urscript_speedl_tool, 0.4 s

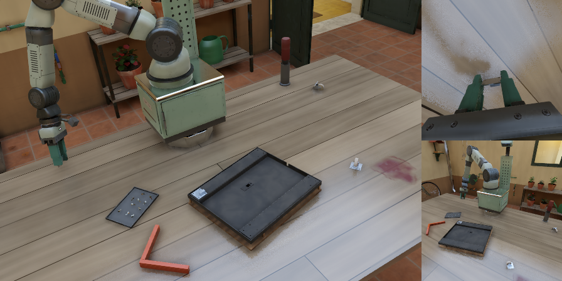R -591 818 1087, 4 95 -30, -4 -30 -95, 33. Camera 869, -5 58 81, 100 9 0

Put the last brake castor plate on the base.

speedl(in_tool([0.002, -0.006, -0.001, 0.23, -0.25, -1.11]), a=5)
rq_move(172)
